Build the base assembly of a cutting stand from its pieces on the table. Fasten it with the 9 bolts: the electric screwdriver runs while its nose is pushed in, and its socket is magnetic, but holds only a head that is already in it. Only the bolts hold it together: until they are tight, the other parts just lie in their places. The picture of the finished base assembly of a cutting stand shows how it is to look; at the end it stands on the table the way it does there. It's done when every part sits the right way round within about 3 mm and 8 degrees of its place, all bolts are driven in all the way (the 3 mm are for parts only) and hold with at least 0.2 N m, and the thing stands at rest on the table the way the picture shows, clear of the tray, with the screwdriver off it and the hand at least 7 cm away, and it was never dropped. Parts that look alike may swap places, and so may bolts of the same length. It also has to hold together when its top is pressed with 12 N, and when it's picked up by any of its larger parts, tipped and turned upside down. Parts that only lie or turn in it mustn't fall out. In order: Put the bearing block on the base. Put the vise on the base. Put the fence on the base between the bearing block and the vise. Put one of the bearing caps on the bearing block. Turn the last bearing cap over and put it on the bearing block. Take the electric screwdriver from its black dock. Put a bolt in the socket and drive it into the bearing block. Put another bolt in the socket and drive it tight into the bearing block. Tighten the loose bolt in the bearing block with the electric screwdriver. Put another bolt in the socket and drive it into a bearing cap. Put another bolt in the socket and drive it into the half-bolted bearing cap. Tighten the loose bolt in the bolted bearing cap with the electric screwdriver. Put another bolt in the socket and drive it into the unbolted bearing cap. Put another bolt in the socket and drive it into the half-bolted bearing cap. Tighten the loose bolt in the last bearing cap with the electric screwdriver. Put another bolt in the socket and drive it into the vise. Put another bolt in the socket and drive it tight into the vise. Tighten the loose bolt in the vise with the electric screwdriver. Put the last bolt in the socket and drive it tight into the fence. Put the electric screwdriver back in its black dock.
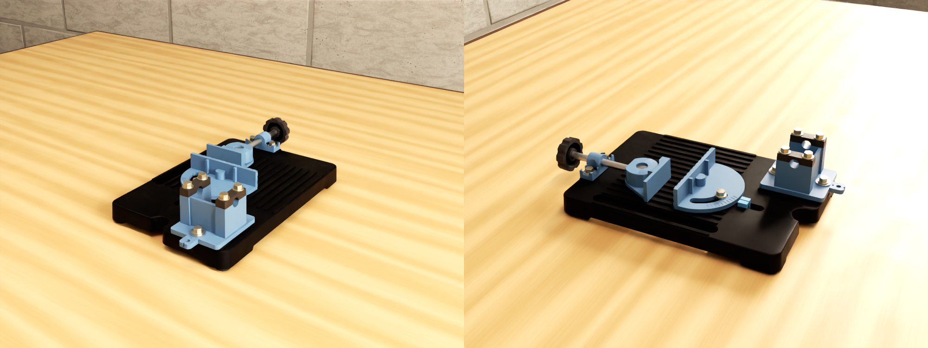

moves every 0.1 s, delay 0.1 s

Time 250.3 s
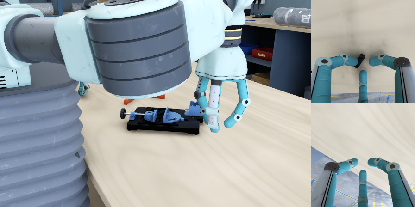C521 R535563385499600500560500420025t500479647i518510646m482510646e501516324 L418612574499600500581501442028t500522633i519489633m481489633e354525568

hold
hold
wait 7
L500500500
L500504499500499500500
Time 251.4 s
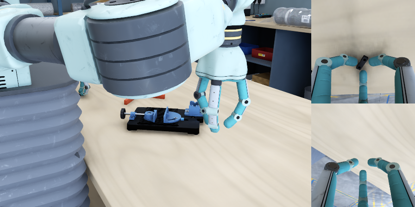C521 R535563385499600500560500420025t500479647i518510646m482510646e501516324 L418612575499600500581501442028t500522633i519489633m481489633e354525568

L499506498t500495500i495502500m504502500
L499504498
Lt500495500i495502500m504502500
Lt500496500i496503500m504502500
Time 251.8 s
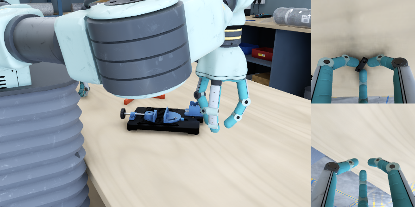C521 R535563385499600500560500420025t500479647i518510646m482510646e501516324 L418614575499600500582501442021t500518633i516491633m484491633e355525568

Lt500496500i496503500m504502500
Lt500496500i500501500m504502500
Lt500501500m505503500
Lm505503499
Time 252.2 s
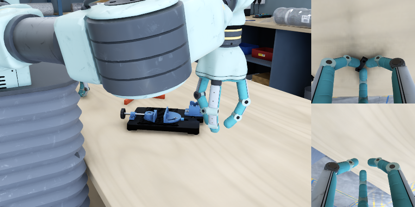C521 R535563385499600500560500420025t500479647i518510646m482510646e501516324 L418614575499600500582501442015t500515633i514492633m487493633e355525568

Lm505503499
Lt500499499i498501499m502500499
Lt500497499i497501498m502500498
hold
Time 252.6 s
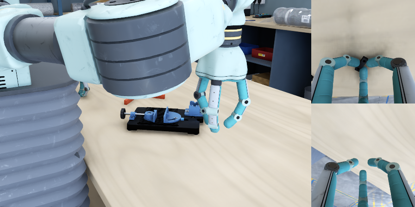C521 R535563385499600500560500420025t500479647i518510646m482510646e501516324 L418614575499600500582501442014t500516633i515492633m489495633e355525568

hold
hold
hold
hold
L499495500
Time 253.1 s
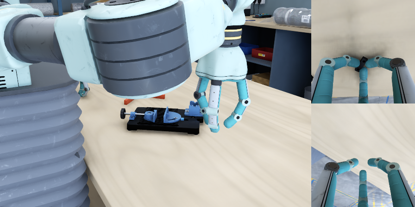C521 R535563385499600500560500420025t500479647i518510646m482510646e501516324 L418614575499600500582501442013t500514632i515492632m489495632e355525568

L499489500
L499480500
L500474500
L500468500
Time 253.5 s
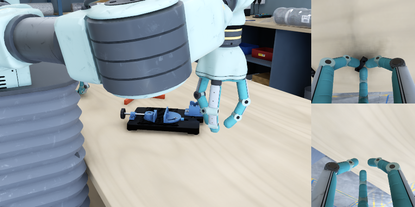C521 R535563385499600500560500420025t500479647i518510646m482510646e501516324 L418608575499600500582501442013t500514632i515492632m489495632e353524567

L500463499
L500457499
L502453498500498500500
L508457494500493500500
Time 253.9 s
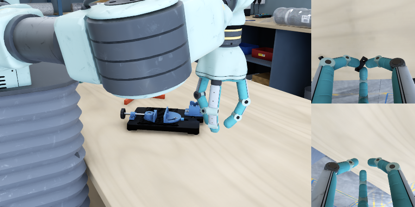C521 R535563385499600500560500420025t500479647i518510646m482510646e501516324 L419594575500600500582500443013t500514632i515492632m489495632e350522566

L517466488500486500500
L531479480499477500500
L542490473500469500500
L550496469500463500500e554494513
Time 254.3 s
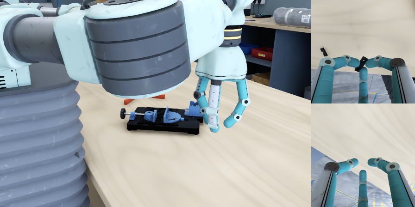C521 R534563385500600500560500420025t500479647i518510646m482510646e501516324 L426585570500600500592500460013t500514632i515492632m489495632e354521568

Re501501501 L553498466500460500500
L554499466500459500500e562497508
L554500465500458499500
L555498465500458499500
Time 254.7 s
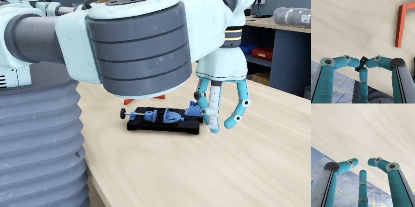C521 R535564385499600500560500420025t500479647i518510646m482510646e501516324 L446585558499600500600501508013t500514632i515492632m489495632e374521572

L555499465500458499500
L555500465500458499500
L555500466500458499500
L554500466500458499500e564507483
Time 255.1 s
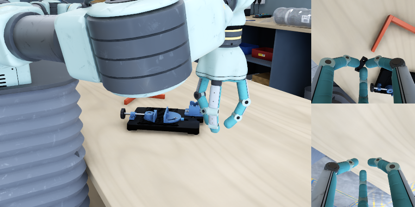C521 R535564385499600500560500420025t500479647i518510646m482510646e501516324 L466585546500600501582500557012t500514632i515492632m489495632e398522571

L555498466500458499500
L555498465500458499500
L555498464500458499500
L554498465500458499500
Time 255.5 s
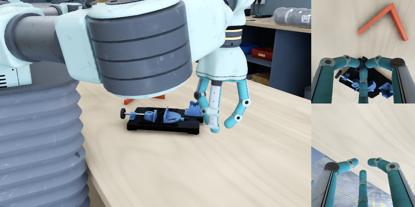C521 R535564385499600500560500420025t500479647i518510646m482510646e501516324 L487585533500600501542500591012t500514632i515492632m489495632e420525564

L554497466500458499500
L554498467500458499500
L554499466500458499500
L554499465500459499500
